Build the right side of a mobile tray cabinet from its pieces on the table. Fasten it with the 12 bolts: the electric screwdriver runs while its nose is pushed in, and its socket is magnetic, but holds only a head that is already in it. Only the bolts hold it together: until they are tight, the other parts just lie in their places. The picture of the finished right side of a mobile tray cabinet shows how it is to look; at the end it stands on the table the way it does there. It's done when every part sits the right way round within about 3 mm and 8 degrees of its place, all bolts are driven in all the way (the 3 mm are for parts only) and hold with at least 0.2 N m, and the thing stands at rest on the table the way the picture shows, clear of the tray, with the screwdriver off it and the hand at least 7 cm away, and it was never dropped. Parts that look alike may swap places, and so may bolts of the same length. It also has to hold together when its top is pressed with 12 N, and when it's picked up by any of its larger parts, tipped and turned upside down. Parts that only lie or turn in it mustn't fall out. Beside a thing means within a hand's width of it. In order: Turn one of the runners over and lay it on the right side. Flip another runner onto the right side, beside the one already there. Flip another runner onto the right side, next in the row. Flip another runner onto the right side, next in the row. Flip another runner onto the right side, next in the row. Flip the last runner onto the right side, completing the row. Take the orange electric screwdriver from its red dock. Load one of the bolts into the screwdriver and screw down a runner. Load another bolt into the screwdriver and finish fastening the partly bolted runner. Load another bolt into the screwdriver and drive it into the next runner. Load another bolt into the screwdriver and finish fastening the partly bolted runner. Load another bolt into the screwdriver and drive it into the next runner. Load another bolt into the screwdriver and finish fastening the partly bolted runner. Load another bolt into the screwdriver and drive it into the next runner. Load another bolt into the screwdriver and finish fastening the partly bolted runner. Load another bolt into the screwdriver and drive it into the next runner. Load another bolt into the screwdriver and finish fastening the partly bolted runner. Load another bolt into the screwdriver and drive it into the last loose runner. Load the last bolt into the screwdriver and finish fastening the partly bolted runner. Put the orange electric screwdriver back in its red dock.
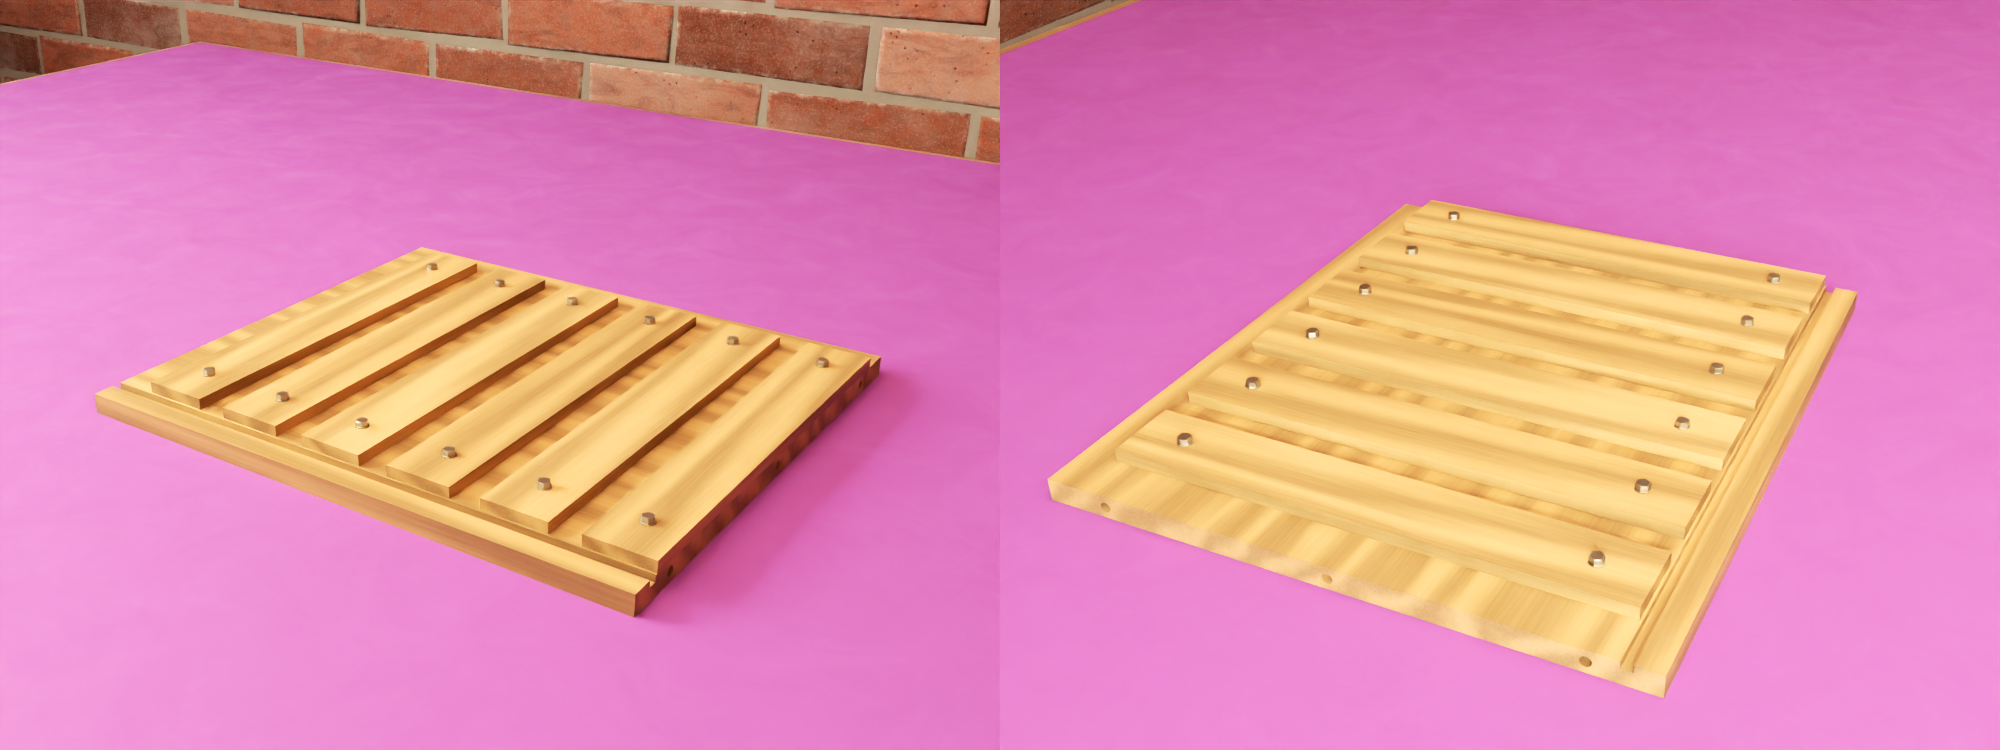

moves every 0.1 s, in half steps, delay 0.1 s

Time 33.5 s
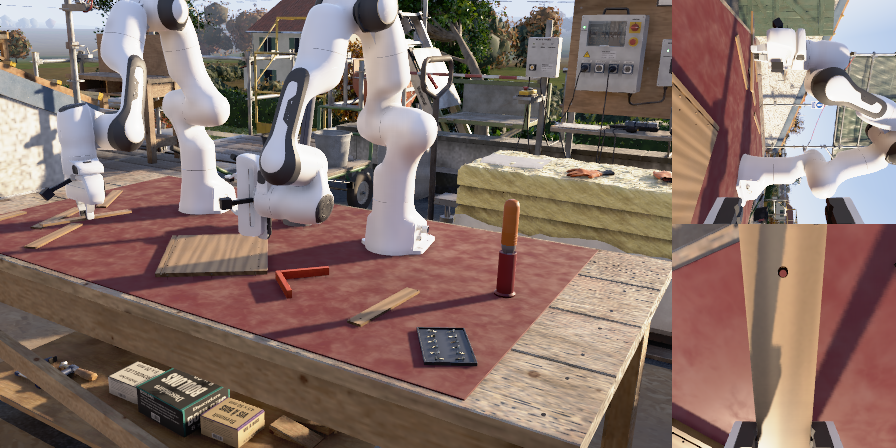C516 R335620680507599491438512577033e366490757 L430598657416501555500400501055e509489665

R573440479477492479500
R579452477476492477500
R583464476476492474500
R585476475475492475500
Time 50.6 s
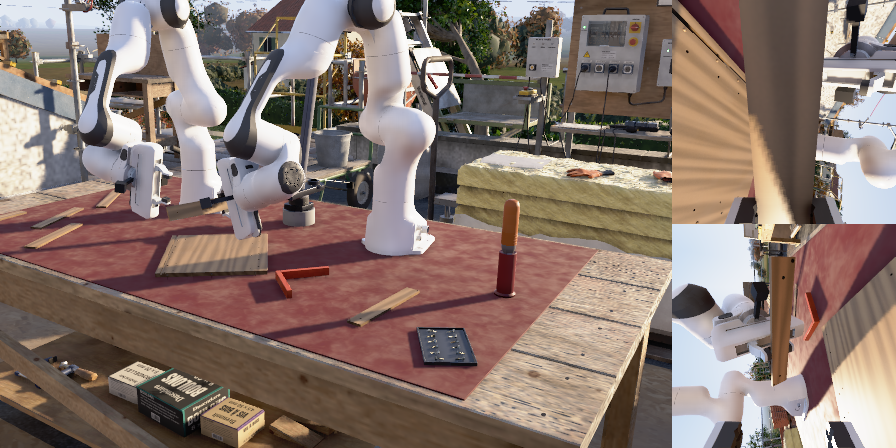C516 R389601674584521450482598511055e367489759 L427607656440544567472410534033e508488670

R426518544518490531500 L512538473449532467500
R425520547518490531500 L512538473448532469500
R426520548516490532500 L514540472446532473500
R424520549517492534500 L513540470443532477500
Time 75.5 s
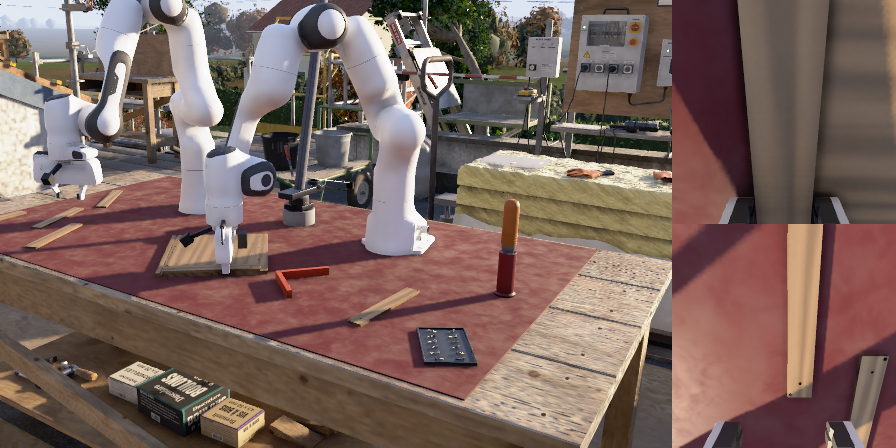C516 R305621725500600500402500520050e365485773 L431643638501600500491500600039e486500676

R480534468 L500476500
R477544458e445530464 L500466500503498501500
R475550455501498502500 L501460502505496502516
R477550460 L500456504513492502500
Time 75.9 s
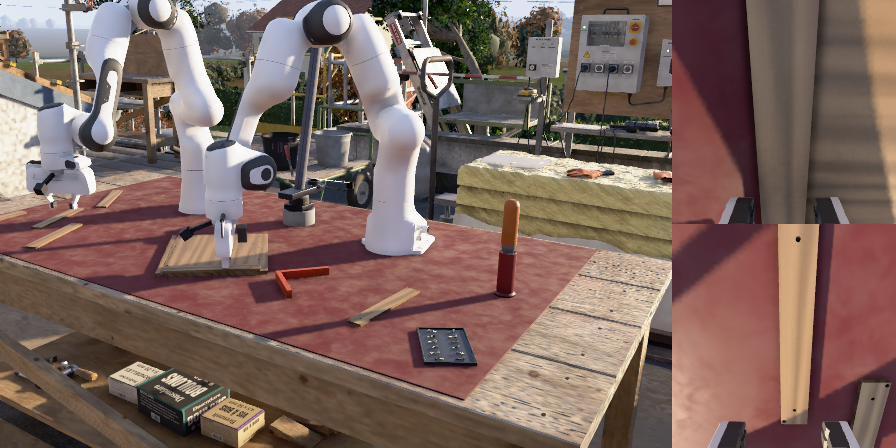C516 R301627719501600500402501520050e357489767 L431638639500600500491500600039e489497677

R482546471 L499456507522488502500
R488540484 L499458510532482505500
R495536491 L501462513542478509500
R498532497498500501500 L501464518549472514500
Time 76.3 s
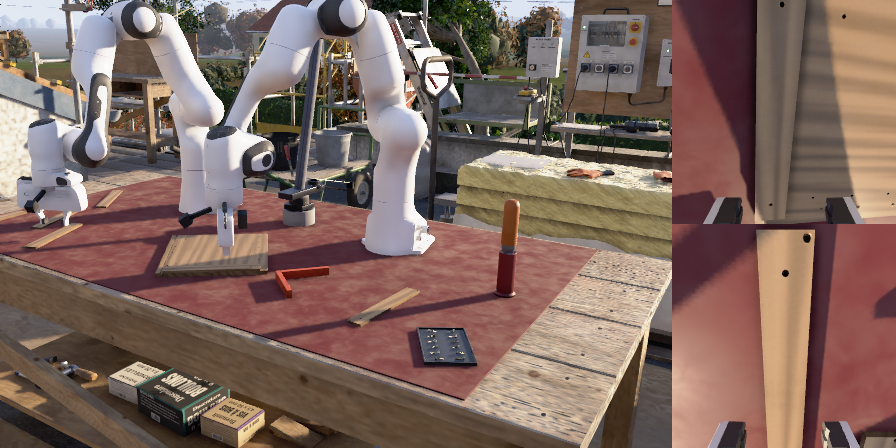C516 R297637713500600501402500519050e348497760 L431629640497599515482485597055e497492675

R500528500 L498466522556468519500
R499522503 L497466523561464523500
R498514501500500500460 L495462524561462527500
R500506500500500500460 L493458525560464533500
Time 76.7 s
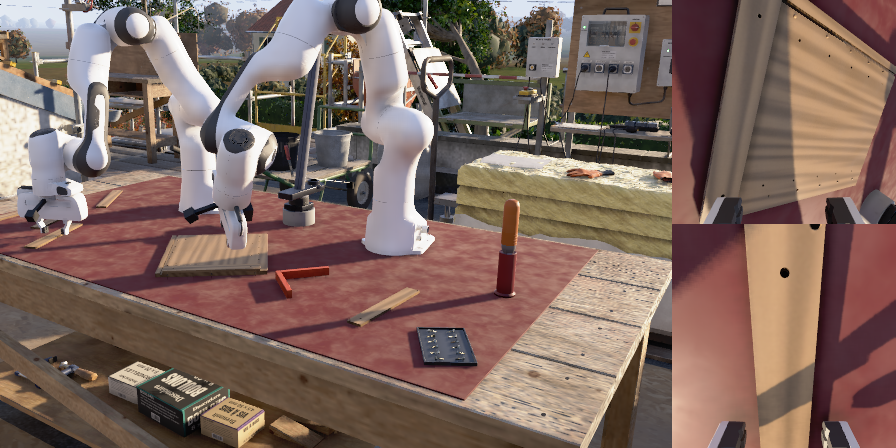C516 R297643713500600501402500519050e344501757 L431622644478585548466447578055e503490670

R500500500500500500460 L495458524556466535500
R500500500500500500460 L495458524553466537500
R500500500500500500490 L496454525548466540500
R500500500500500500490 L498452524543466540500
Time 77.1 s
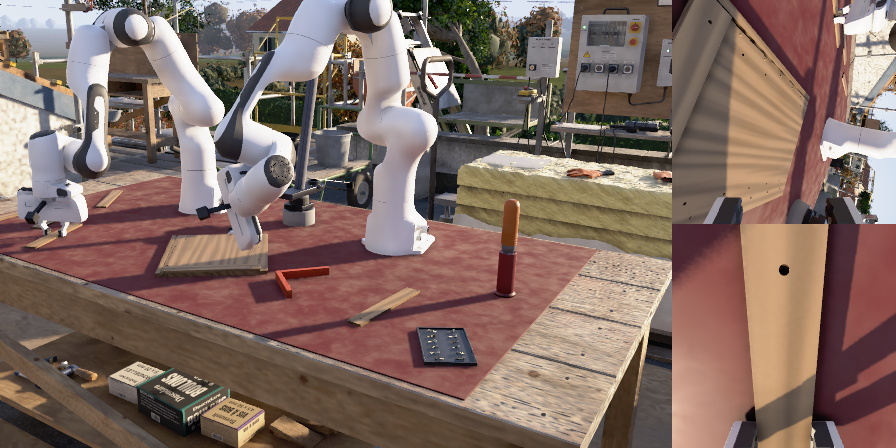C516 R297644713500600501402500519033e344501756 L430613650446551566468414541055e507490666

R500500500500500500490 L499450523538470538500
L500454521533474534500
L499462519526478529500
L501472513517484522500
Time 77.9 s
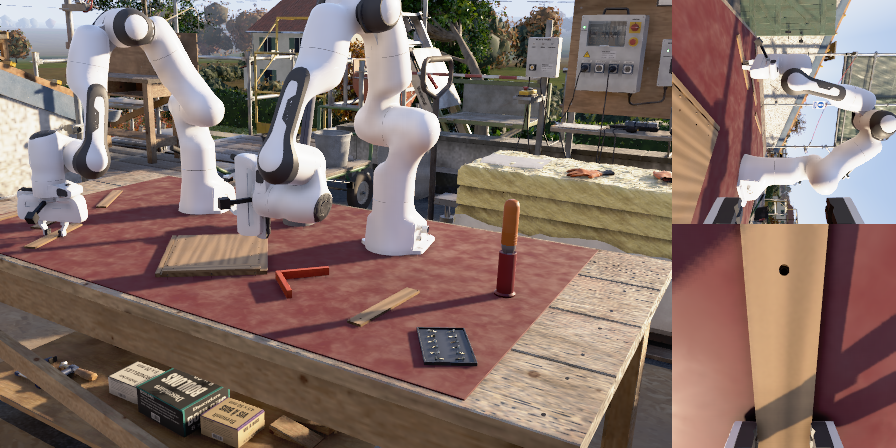C516 R297644713500600501402500519033e344501756 L430598657417501555499400501055e510489664

hold
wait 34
R500498500
R500494500
R500488500 L502500499
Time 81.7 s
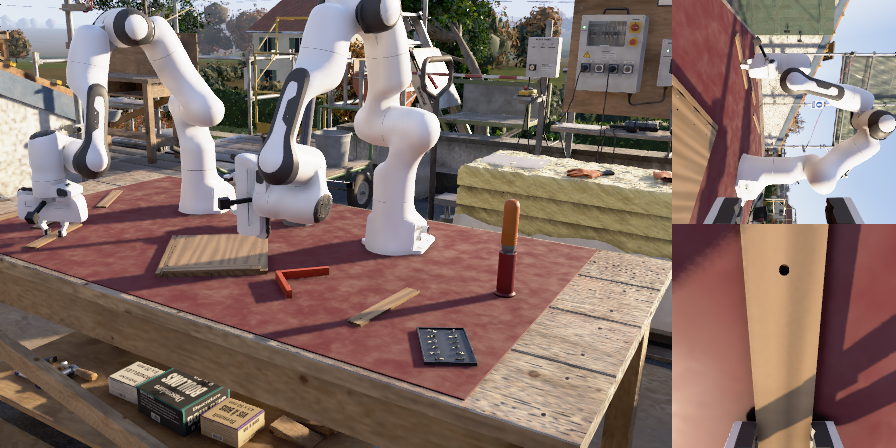C516 R297644713500600501402500519033e344501756 L430598657417501555500400500055e510489664

R500480500
R502470499 L503500498
R503458498499500498500 L503500498
R509448495497502495500 L503500496
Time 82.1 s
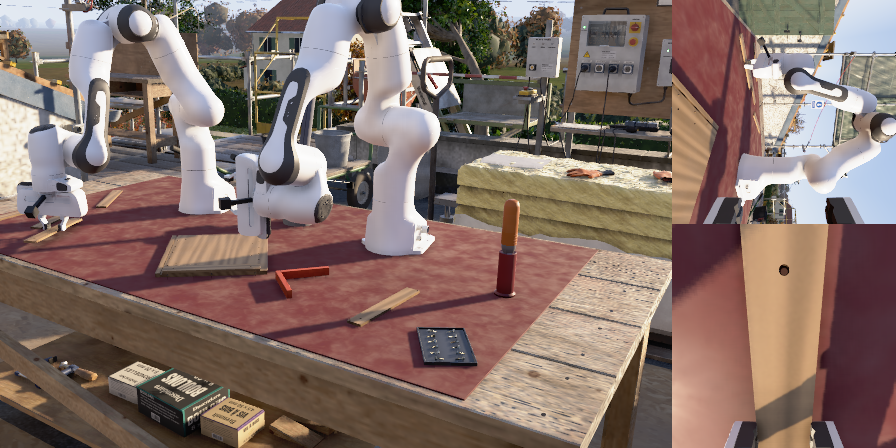C516 R297639712500600500402500519033e346499758 L430598657417501555500400500055e510489664

R519440489499504489500
R531434485497504483500
R541430479494504478500 L502500499
R554430474494506473500
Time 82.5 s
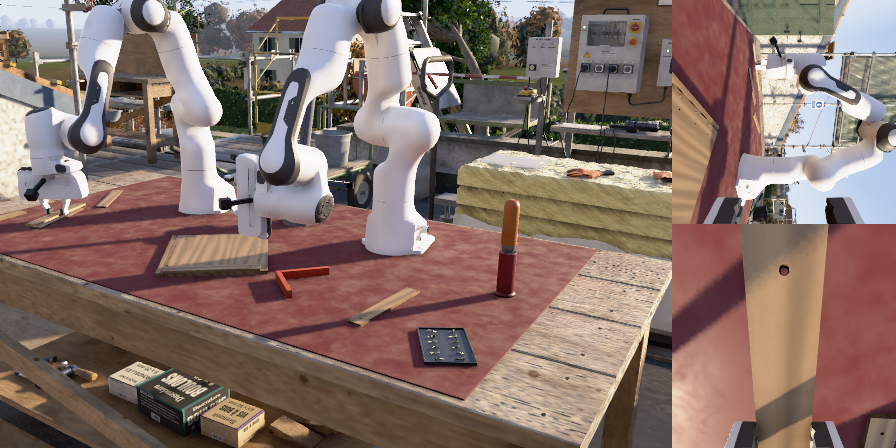C516 R302626710509600498403509522033e353492765 L430598656417501555500400500055e510489663

R566432467494508469500 L500500500
R576436464492508465500
R583444460491508464500
R588454457488508463500
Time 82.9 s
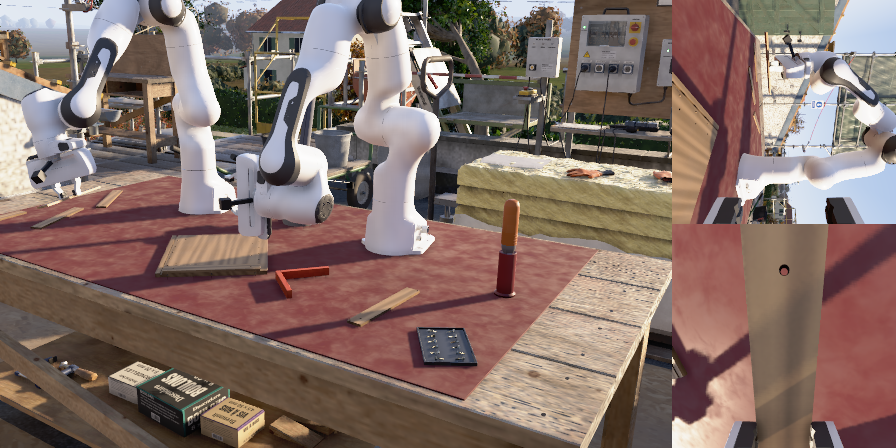C516 R316612703530595491409531526033e363486770 L430598656417501555500400500055e510489663

R592466455488508463500
R595476456488508463500
R598484454487508464500
R600492453487508464500
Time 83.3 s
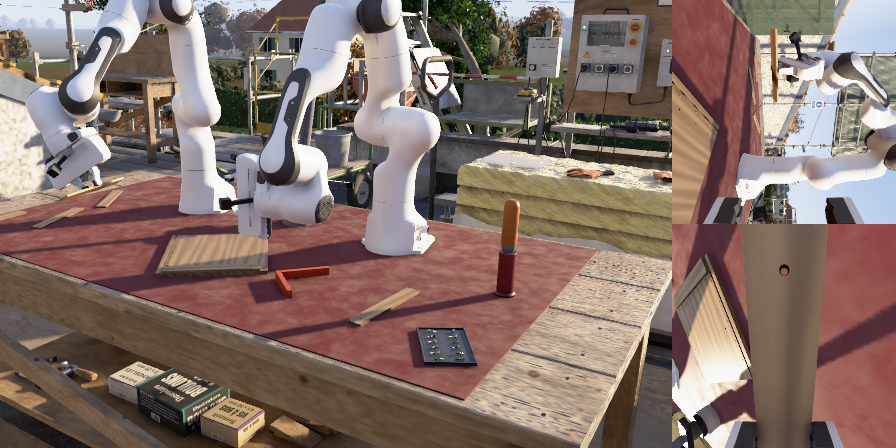C516 R336606694552583481422556528033e369484771 L430598656417501555500400500055e510489663

R601496455488508466500
R601496455486510467500
R600496453485510465500
R600500453485510465500
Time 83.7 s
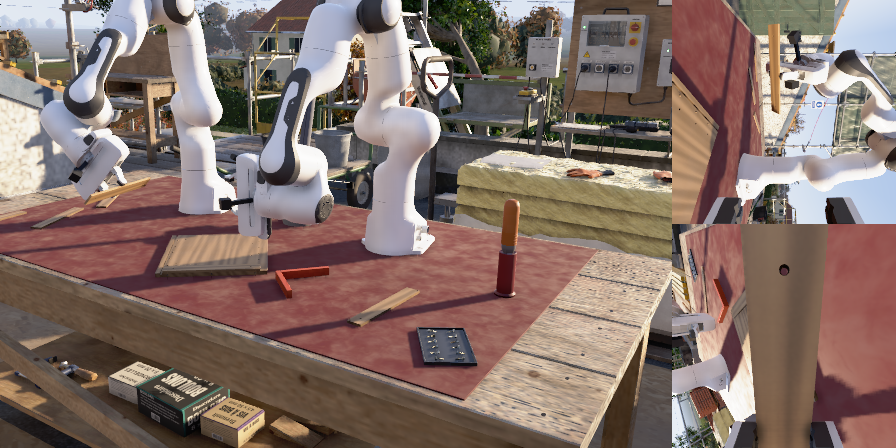C516 R357604684569566470439575526033e369485768 L430598656417501555500400500055e510489663

R598500454483510466500
R598498454484510468500
R598494454484510468500
R599492456481510467500
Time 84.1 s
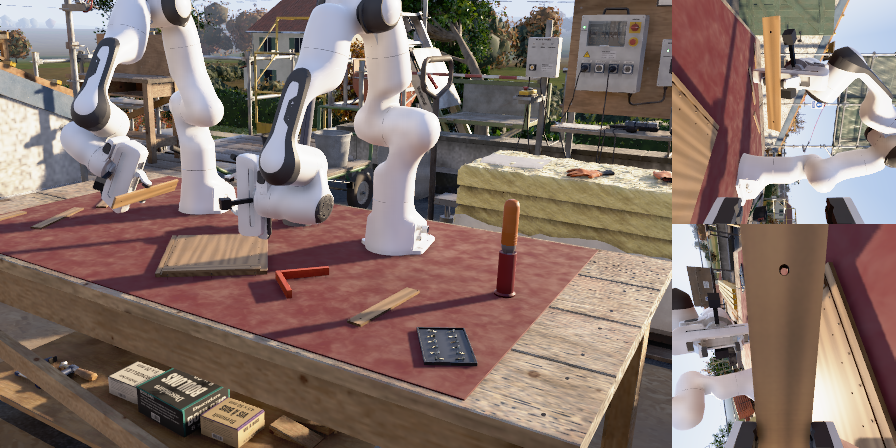C516 R378604675580544459461590520033e367487763 L430598656417501555500400500055e510489663

R596488455481510467500e473520469
R596486455482508469500
R589482459483508470500
R579482465485508474500
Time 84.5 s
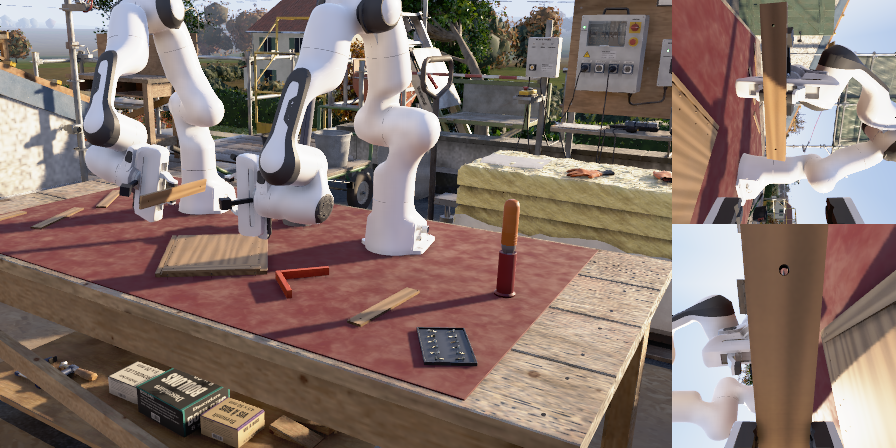C516 R398601665585519450484598509033e363491756 L430598656417501555499400500055e510489663

R564486471488508479500
R550488479490506483500
R532492487493504488500
R518496492
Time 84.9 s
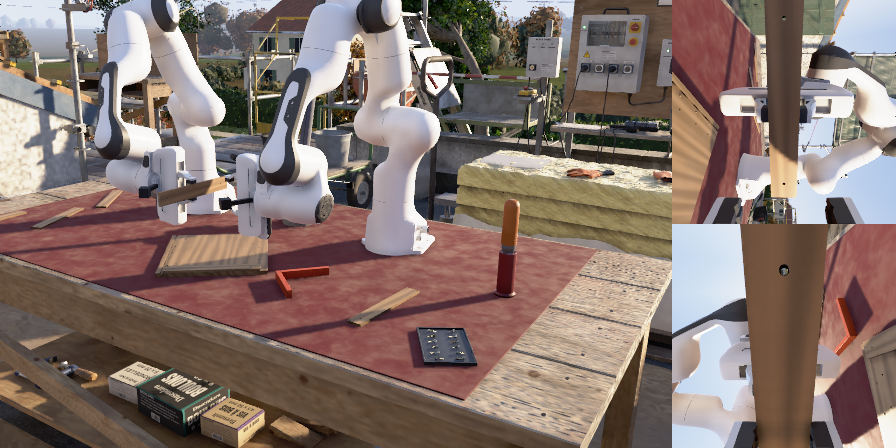C516 R411598660584502445498600501033e360495751 L430598656417501555499400500055e510489663

R507498496499502498500
R502500499
hold
hold
hold
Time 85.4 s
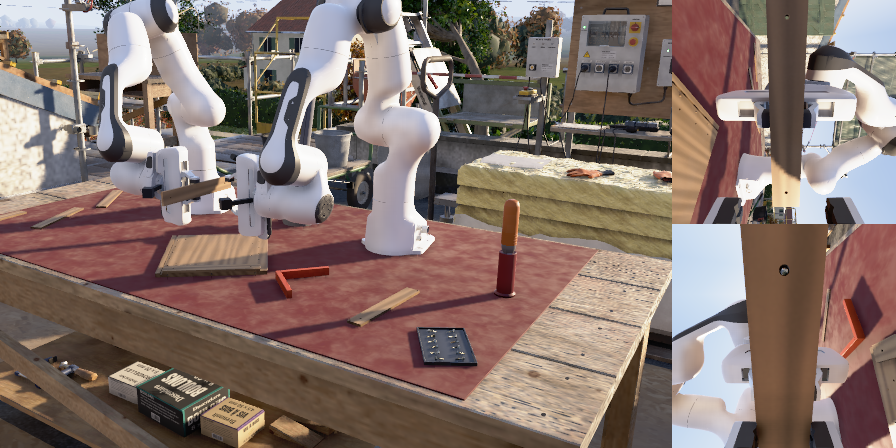C516 R412598659583500445500600500033e359496749 L430598656417501555500400500055e510489663

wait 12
L498500501500500500495
L495500503
L487498510
L475498516
L467498523500502500500
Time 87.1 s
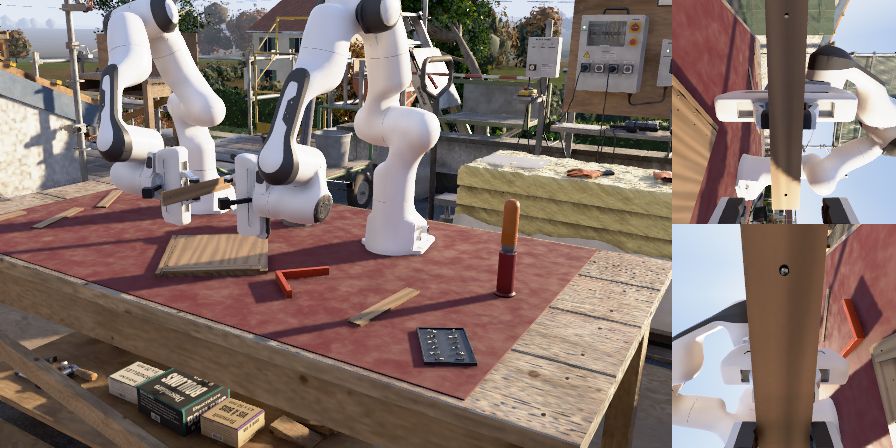C516 R412598659583500445500600500033e359496750 L429598657417501555500400500050e510489664

L464498525
L465498524
L469498522e485502513
L476500518
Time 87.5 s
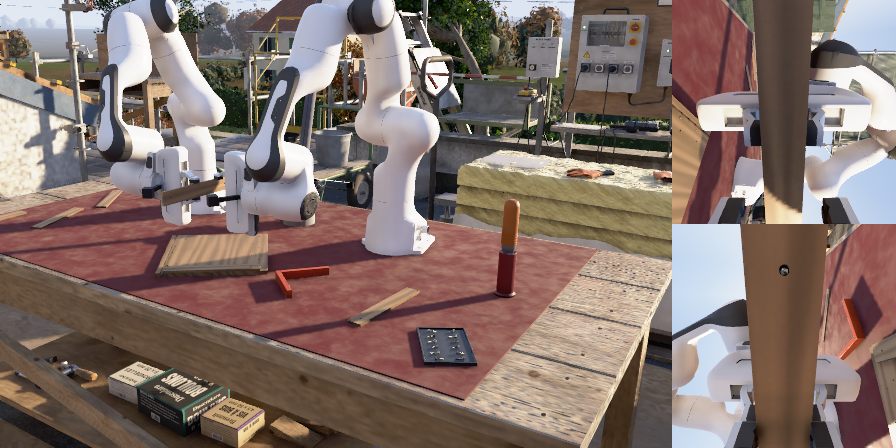C516 R412598659583500445500600500033e359496749 L422597662417500556500400500050e507490665

L481500515500500500500
L485500511
L490498506
L495500503
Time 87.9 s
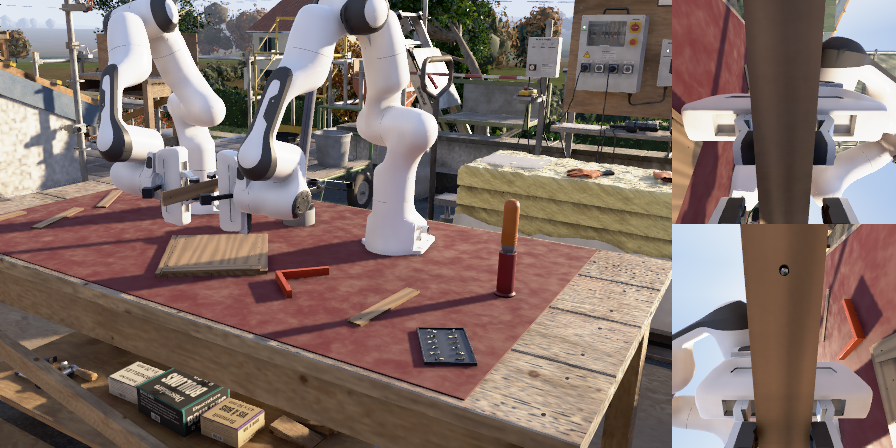C516 R412598659583500445500600500033e359496749 L417597666417500556500400500050e505490667

hold
L500500500
L501500497500500500460
L501500497500500500460
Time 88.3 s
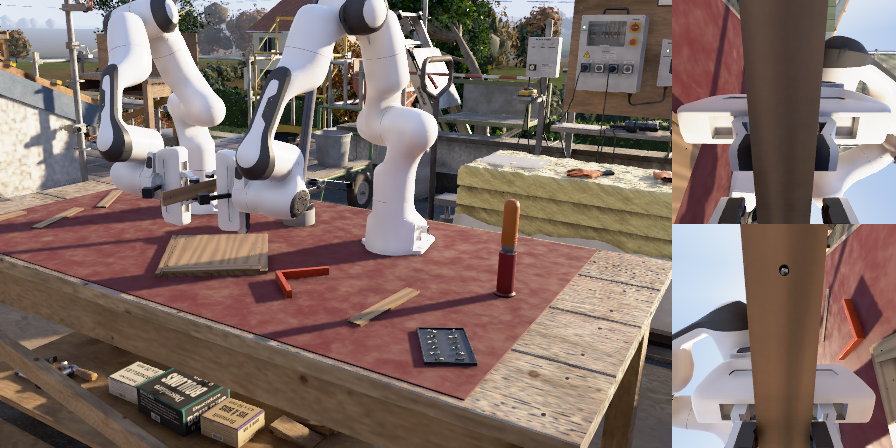C516 R412598659583500445500600500033e359496750 L417597666417500556500400500050e505490667

L500500500500500500460
L500500500500500500462
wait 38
R500500500500500500517
hold
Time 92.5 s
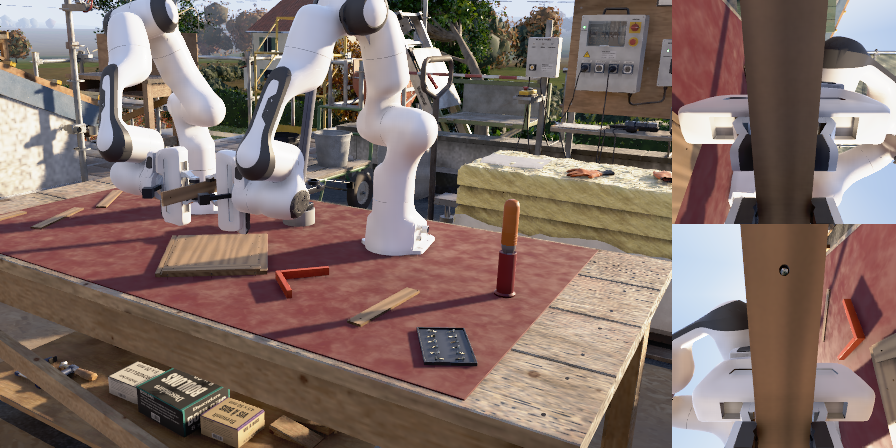C516 R412598659583500445500600500033e359496749 L417598666417500556500400500033e505490667

hold
hold
hold
R497500502 L503500498
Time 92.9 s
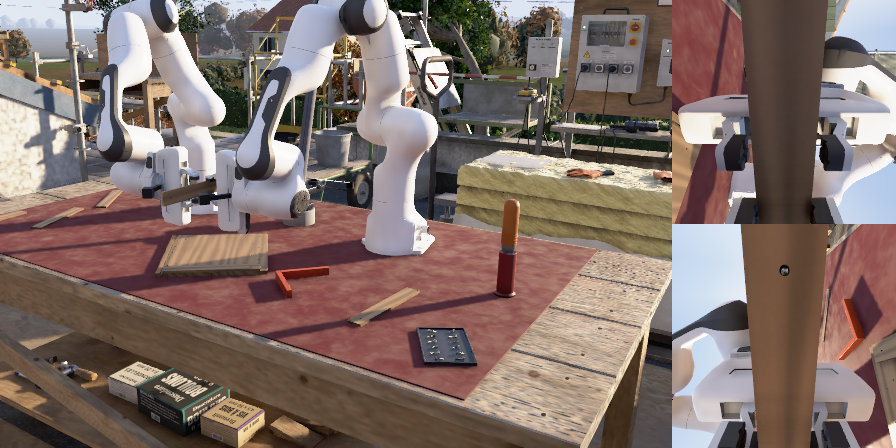C516 R412598659583500445500600500050e359496749 L417598666417500556500400500033e505490667

R493500504 L507500496
R484500509 L512500493
R478500514 L517500490498502497500
R469502522501498502500 L522506486493506492500
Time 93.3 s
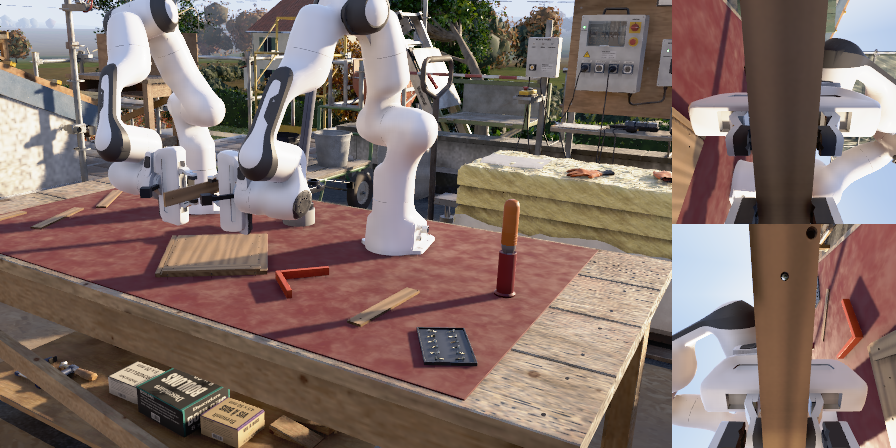C516 R410598660583500444500600500050e359496750 L419598665417501556499400500033e505490667

R462502530502498503505 L522512483489510488500
R450506542504498507500 L522518483483514482500
R442508548506496510500 L521522484479518475500
R438510553510494513500 L515530487471524468500
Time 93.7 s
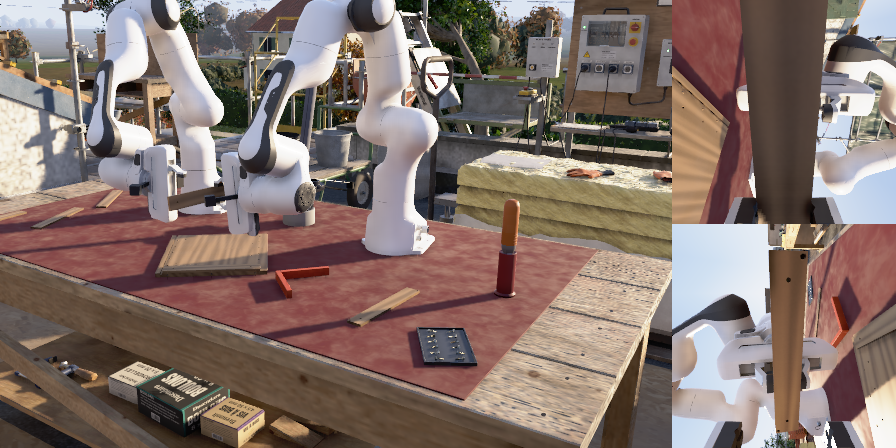C516 R401599668584505445496600503055e360493755 L424600661423515562489401510033e508489667

R436512554512494516500 L513536490463530463500
R435512560513494523500 L509538491457532460500
R432514566515492526500 L508542489452534460500
R429514570515492526500 L505540488451534466500
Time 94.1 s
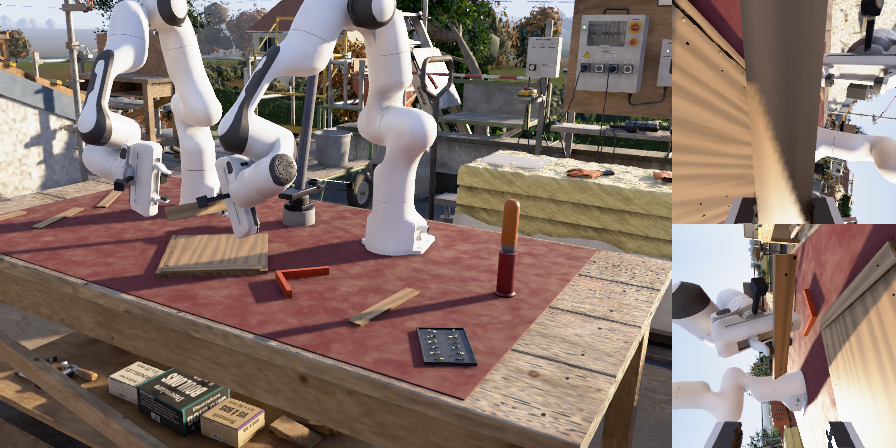C516 R387601680584521450482598510055e364488762 L426608659446550567469414540033e509488670

R427516571515490526500 L505538488451532470500
R426518572516490528500 L508540489448530472500
R425518570516492528500 L509542488444532474500
R425516570516492528500 L508542486443534477500
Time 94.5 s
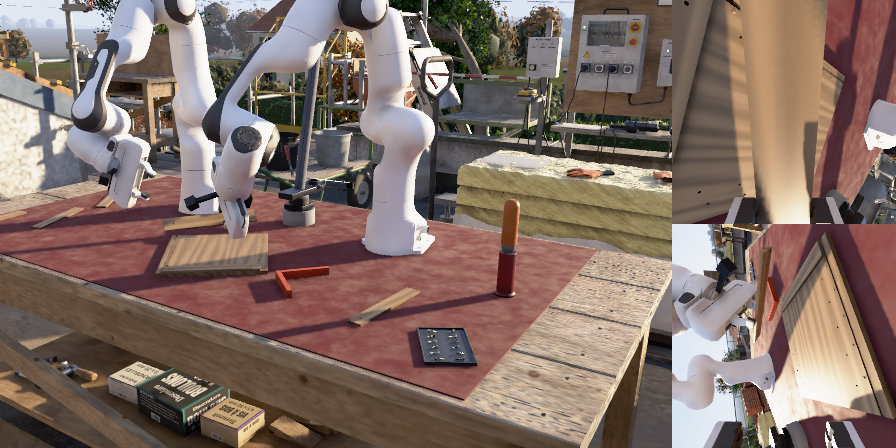C516 R371604695580542458463591519055e371484770 L428617656475582552466442574033e507488674

R423516571514490529500 L507540487443532479500
R422516569514490529500 L505540488448528485500
R420518570514492529500 L504538491455526489500
R419518568514492529500 L505538493464522493500
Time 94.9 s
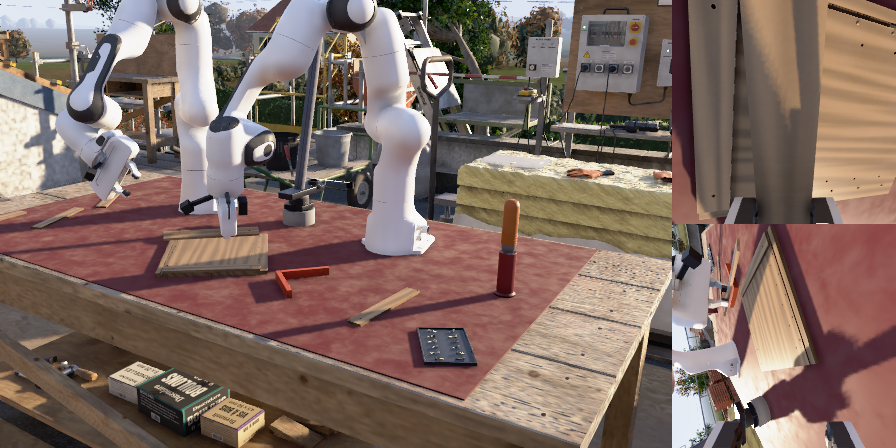C516 R355608710572561467444579525055e374482775 L429625652496598520480480596033e502489677

R419518568514490529500 L502534495470516496500
R419518568514490529500 L503530496480510497500
R420516570512492530500 L502522499487508498500
R421516572512492530500 L500516500
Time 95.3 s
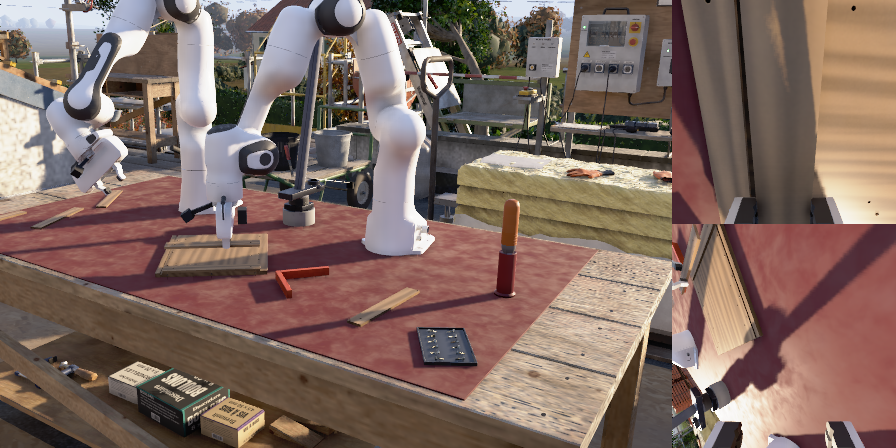C516 R338611725559577477428563528055e375482778 L430631651500600501490499600033e497492679

R422516574513492532500 L501512502
R423516575511492533500
R426514576510492531500
R428514575510492531500
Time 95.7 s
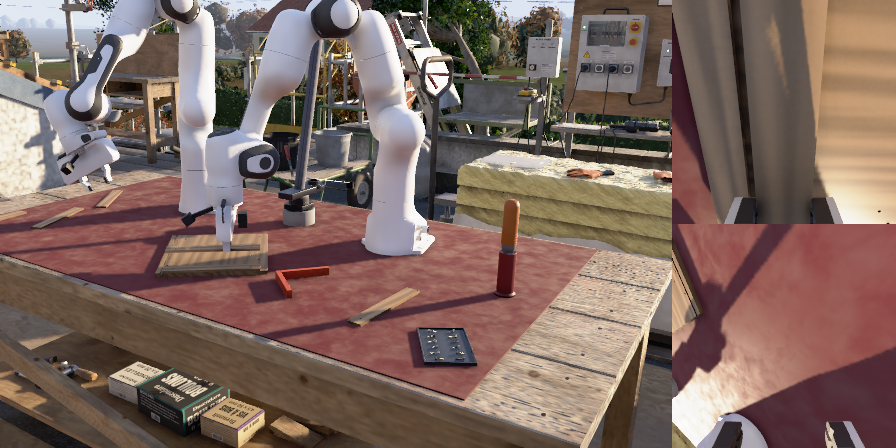C516 R321615741542590486414544527055e375482781 L430633651501600500491500600033e494493679

R431514573509492529500
R428516572509492529500
R425516574509492529500
R428514568508494530500
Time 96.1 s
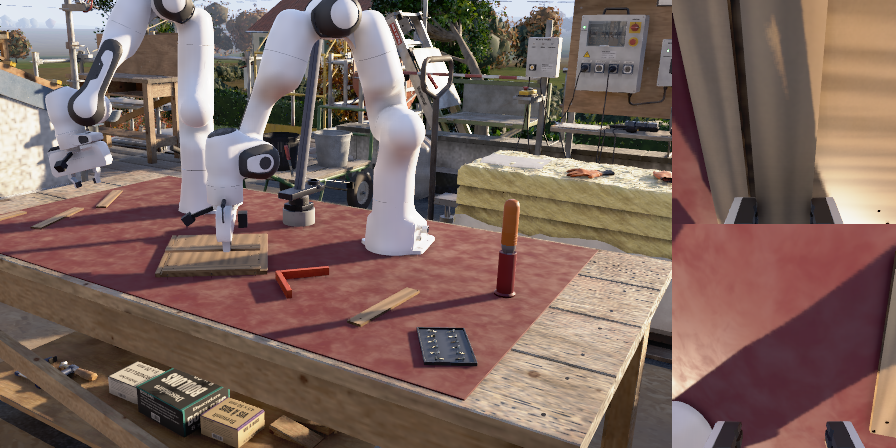C516 R306618757523597494406524524055e372482783 L430633651501600500491500600033e494493679

R433514561507494528500
R443510550507494524500
R454508540505496518500
R467506528503498514500
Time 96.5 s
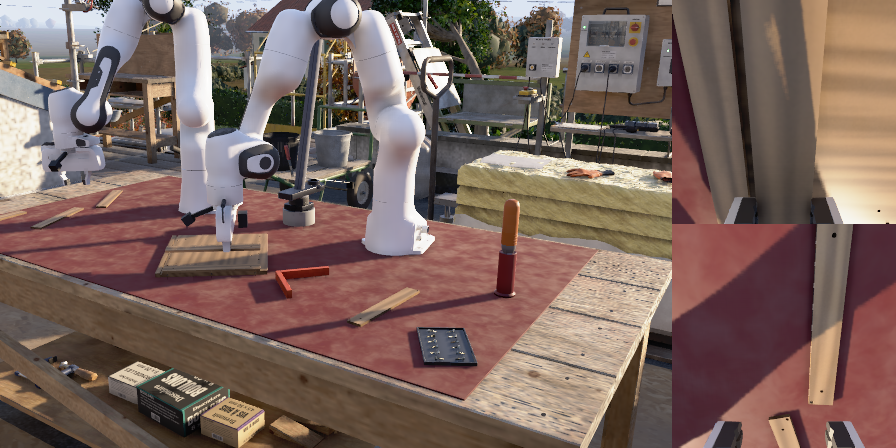C516 R294620769505600499402506521055e366483785 L430633651501600500491500600033e494493679

R480506518502498508500
R491502508
R497500502501500502500
hold
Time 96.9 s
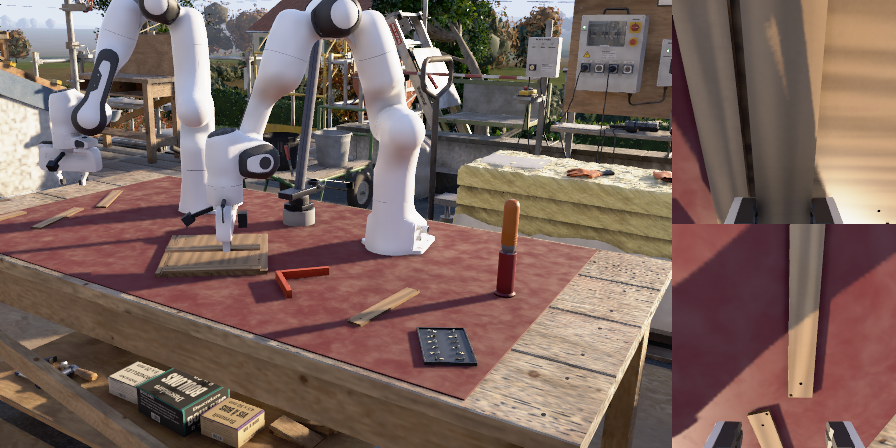C516 R290621772501600500402501520055e364484785 L430633651501600500491500600033e494493679

hold
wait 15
L499504498
L499508498
L500516500
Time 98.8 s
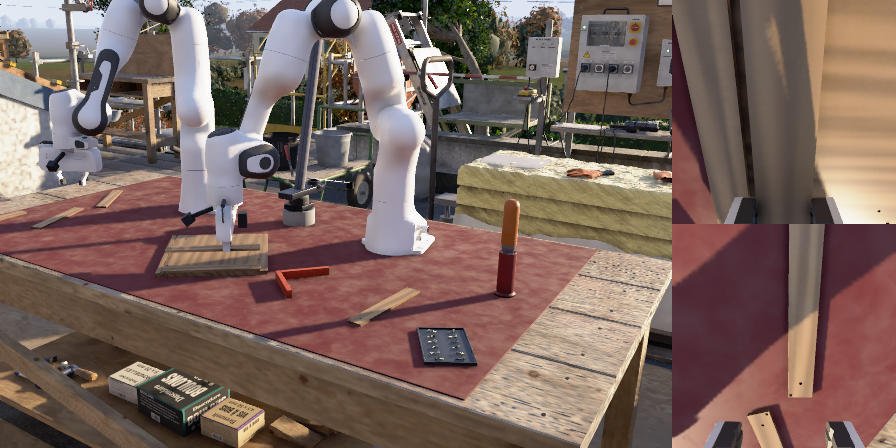C516 R290621772500600500402500520055e364484785 L430634651501600500491500600033e494493679

L499520503
L500526500
L499526498
L502524499
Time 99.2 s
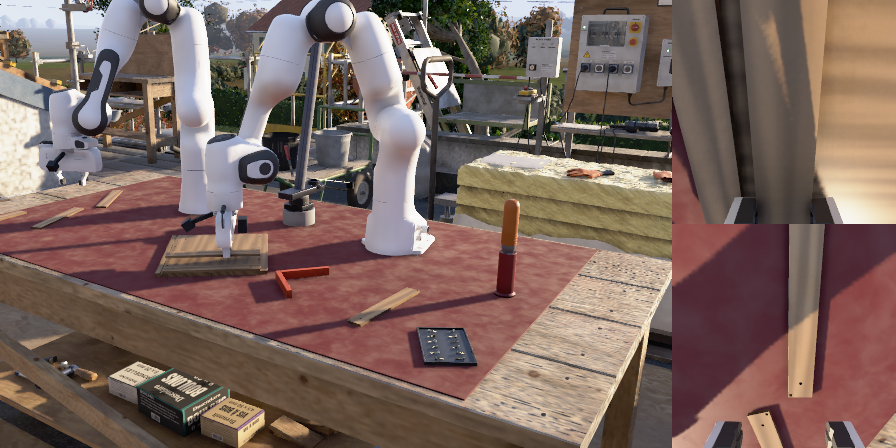C516 R290621772500600500402500520055e364484785 L430638651501600500492500600033e491496678

L498516501
L498510501
L500508500
hold
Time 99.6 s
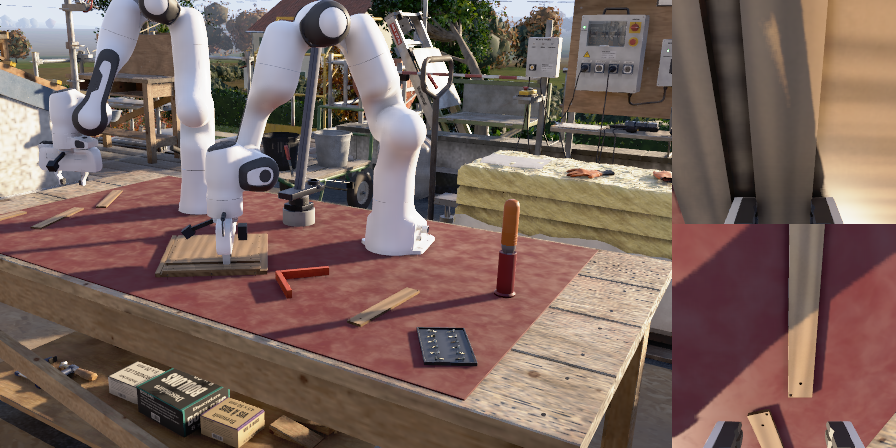C516 R290621772500600500402500520055e364484785 L430642651501600500491500600033e488498677

hold
L500502500
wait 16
L500502500500500500514
L500502500500500500506
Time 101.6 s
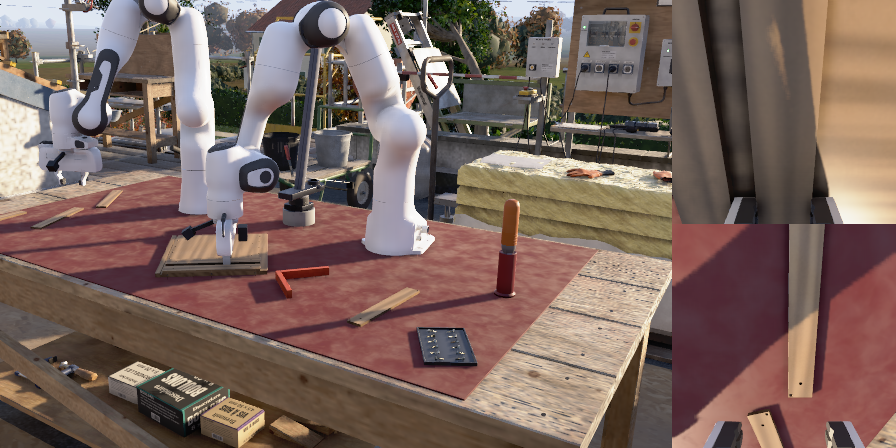C516 R290621772500600500402500520055e364484785 L430642651501600500491500600033e487498677

hold
hold
hold
hold
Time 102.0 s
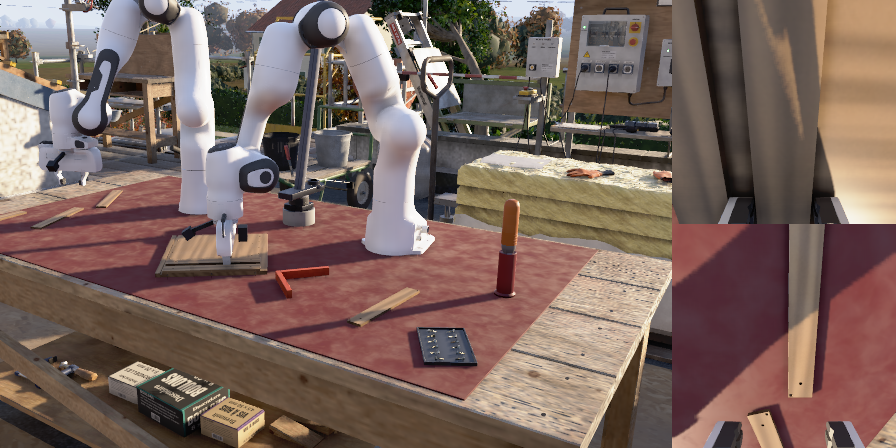C516 R290621772500600500402500520055e364484785 L430642651501600500491500600039e487498677

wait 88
R499502498500500500495
R495508491 L500496500
R488518484 L500488500e508492509
R482530471e455516498 L500478500
